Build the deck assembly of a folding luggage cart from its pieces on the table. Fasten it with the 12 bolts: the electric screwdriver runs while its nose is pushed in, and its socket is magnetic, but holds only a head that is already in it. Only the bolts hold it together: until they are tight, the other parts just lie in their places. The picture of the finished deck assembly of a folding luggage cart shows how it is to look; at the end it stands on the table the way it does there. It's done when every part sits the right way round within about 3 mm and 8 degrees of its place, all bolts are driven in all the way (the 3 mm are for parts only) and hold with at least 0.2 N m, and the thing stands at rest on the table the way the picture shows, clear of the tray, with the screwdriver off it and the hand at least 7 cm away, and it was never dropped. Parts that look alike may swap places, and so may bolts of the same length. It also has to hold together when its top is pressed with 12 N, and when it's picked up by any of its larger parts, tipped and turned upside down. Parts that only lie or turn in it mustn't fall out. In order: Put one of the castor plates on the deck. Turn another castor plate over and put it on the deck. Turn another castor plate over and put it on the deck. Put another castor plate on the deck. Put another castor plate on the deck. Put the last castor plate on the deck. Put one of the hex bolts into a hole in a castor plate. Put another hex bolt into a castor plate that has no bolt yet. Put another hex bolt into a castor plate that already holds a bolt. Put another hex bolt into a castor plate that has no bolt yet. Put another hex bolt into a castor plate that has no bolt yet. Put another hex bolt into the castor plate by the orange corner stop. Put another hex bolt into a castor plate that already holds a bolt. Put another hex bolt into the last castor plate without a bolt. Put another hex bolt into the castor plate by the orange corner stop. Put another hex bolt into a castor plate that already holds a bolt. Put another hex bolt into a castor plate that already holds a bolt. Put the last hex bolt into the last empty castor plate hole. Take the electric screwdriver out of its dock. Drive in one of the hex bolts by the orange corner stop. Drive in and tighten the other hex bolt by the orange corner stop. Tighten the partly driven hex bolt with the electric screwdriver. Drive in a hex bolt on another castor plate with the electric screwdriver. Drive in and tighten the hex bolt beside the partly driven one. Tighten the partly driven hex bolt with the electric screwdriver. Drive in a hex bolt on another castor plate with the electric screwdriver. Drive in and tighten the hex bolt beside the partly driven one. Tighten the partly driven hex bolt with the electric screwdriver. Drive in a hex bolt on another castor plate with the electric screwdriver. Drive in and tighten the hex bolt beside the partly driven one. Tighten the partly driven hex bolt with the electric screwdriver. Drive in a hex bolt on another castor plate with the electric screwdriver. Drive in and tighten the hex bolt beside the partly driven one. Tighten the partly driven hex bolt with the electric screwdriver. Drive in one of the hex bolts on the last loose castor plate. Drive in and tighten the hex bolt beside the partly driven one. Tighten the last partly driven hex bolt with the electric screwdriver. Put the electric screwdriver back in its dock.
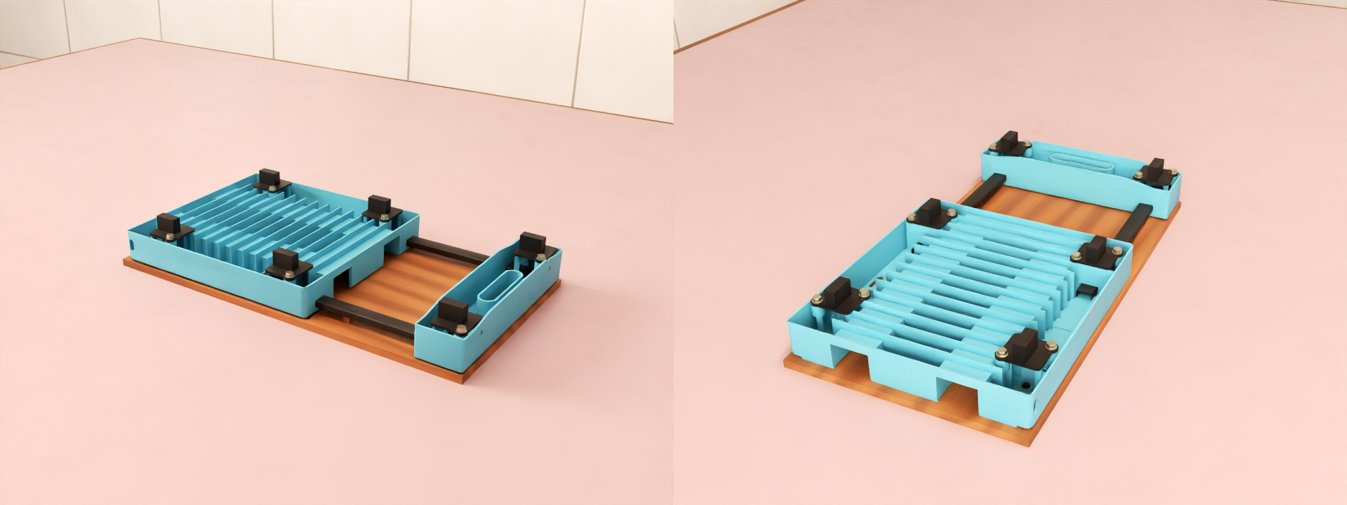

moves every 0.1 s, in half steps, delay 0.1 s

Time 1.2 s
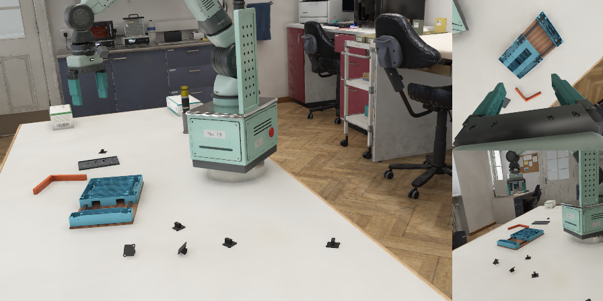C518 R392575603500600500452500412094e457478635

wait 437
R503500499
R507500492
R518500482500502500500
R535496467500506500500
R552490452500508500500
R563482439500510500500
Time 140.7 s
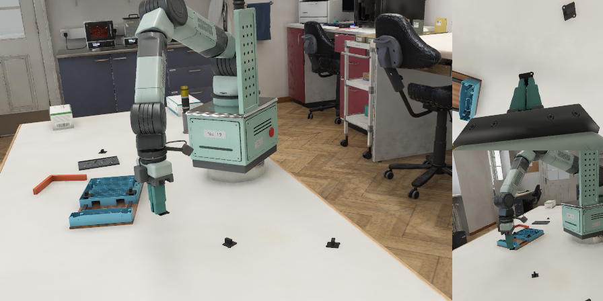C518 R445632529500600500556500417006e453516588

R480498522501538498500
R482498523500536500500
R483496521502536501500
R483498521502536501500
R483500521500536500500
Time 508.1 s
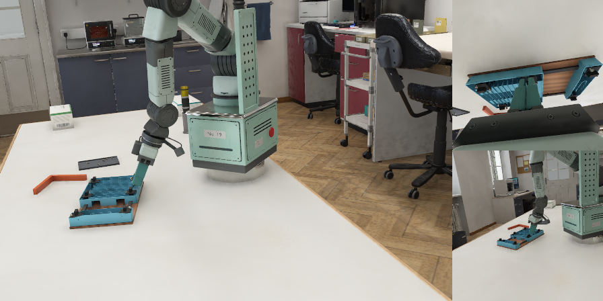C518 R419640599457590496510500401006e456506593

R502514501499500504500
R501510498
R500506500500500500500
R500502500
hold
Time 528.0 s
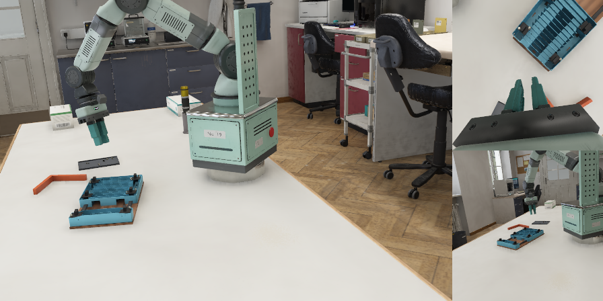C518 R382621651523596484443500418019e422505646

R463522571483526478500
R464530572482526480500
R466536573481524484500
R468546573481524484500
R472554570481524484500
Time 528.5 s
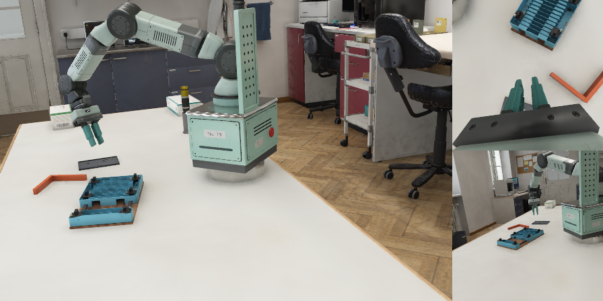C518 R373628669535586463426501432019e411526666

R474560565482522486500
R477560557483518489500
R484554541486514492500
R488542525491510496500
R493528512
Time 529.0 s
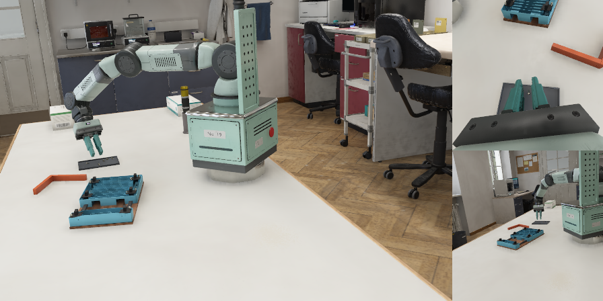C518 R367642685536574444416501446019e410560687

R498520506
R499512502
R499506502
hold
hold
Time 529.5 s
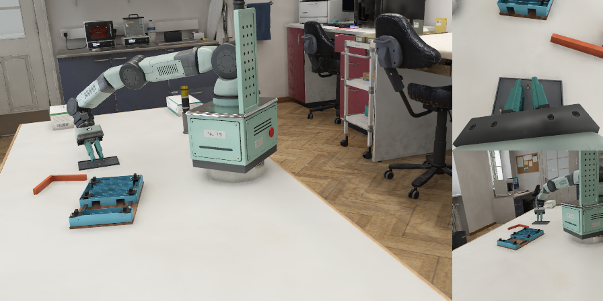C518 R366647687535573442414500448019e412569690

hold
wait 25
R501500498500500500491
R503502499499498502500
R503504497496496505500
R506506496494496509500
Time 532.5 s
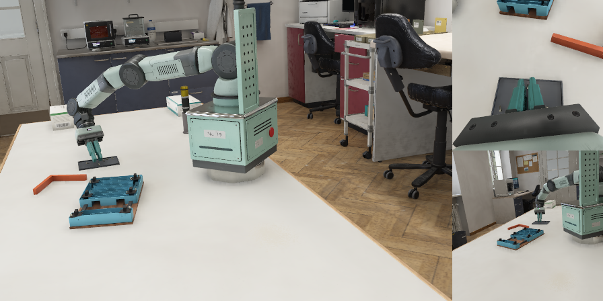C518 R366647687535573442415499447010e411568689

R508506497494496509500
R505506498496496505500
R503510499
R500510500
R500506500
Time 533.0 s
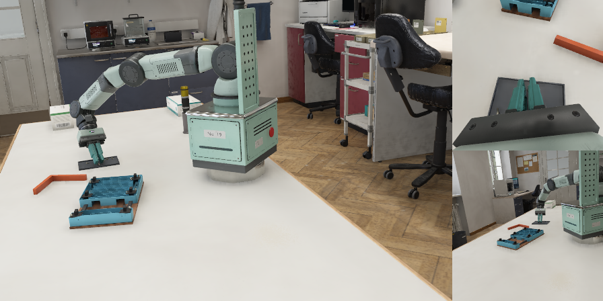C518 R367649686534573440417493445010e411566690

R500504500
R500504500
hold
R500502500500500500489
hold
hold
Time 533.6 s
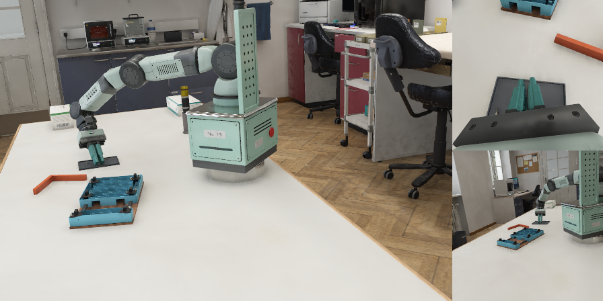C518 R367650686534573440417494445011e412568690

hold
hold
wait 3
R500502500
hold
hold
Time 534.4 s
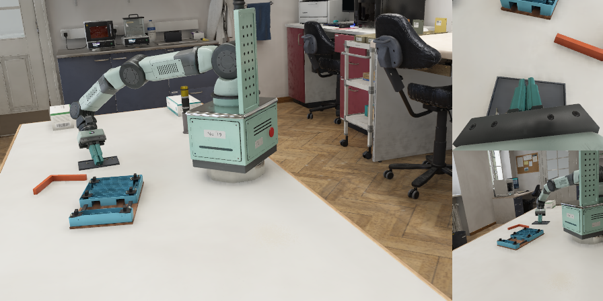C518 R367650686534573440417494445006e412568690

hold
hold
Re506498517
hold
hold
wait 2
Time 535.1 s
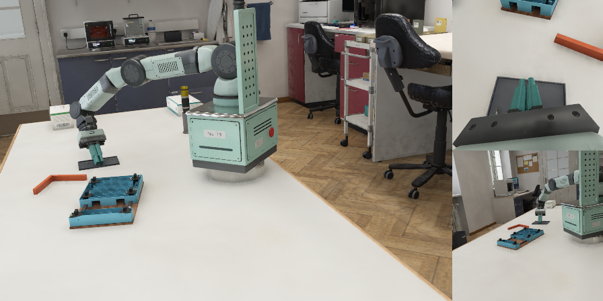C518 R367650686534573440417493445006e412568692

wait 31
R500498500
R500494500
R501488498
R501478492502504501500
R500468483506510502500
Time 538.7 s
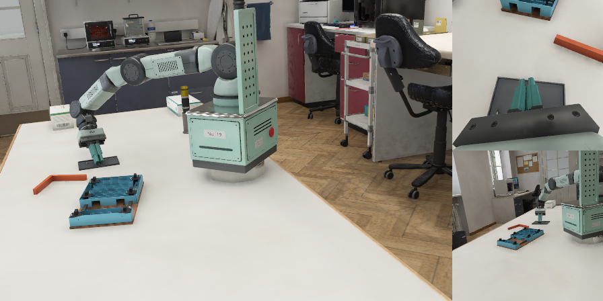C518 R368649686534573440417493445006e412566692

R499460470509518506500
R500454457512526507500
R502450447514530508500
R504456443517530507500
R504464441517532505500
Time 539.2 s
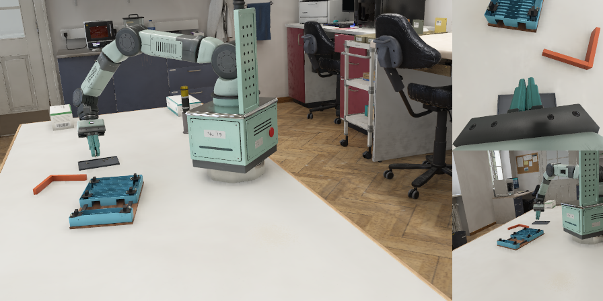C518 R368638677519579442408493461006e413538687

R504470441518532503500
R506476442516532502500
R506482442516532502500
R506486442517532500500
R506488442519532501500
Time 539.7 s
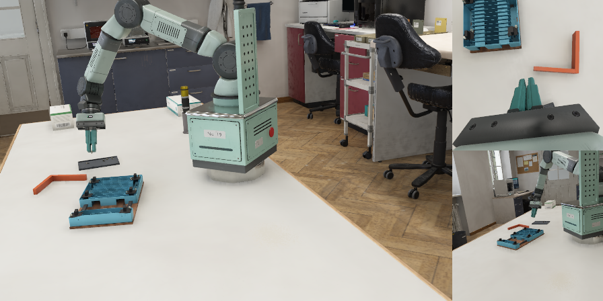C518 R369631662500588453401494488006e417516674

R507492440520534499500
R508496443518534499500
R507498440517532496500
R507498445517532496500
R508500443517532494500
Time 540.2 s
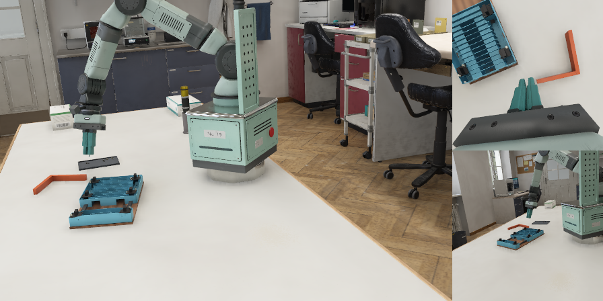C518 R370629646490595470402495518006e421506656

R508500443517532494500
R508498443517532494500
R511498442516532492500
R510502444515532491500
R510504444515534491500
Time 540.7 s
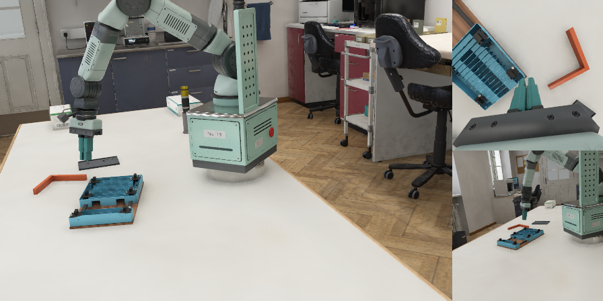C518 R373629631490599488411496545006e427505629

R510504444513534488500
R511504442513532488500
R510506444513532488500
R512508442512534487500
R512510442510534485500
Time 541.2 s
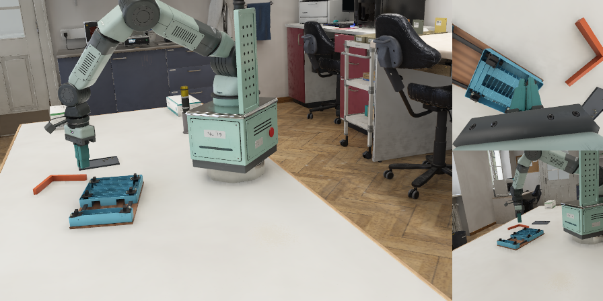C518 R375630616498600503428497569006e434514605

R512512444510532485500
R512514444509532484500
R512514442507534483500
R512514449506532485500
R513514451505528487500
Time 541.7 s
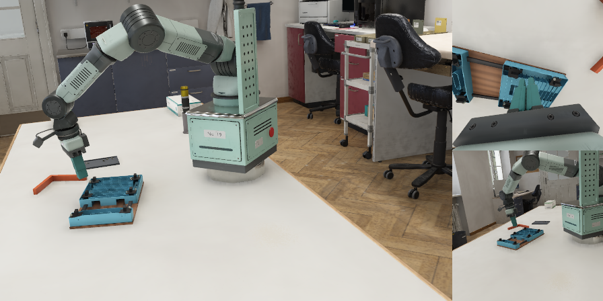C518 R378633601514598509452499588006e436528594

R510510465502522490500
R505506476500514494500
R502504490
R500502496501502498500
hold
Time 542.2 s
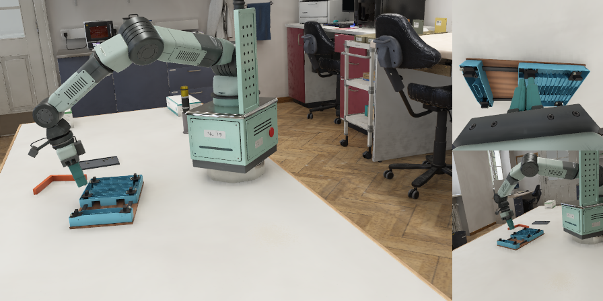C518 R380635593524597509467499595006e435534593

hold
hold
hold
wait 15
R500502500501500498500
R498504499502500494500
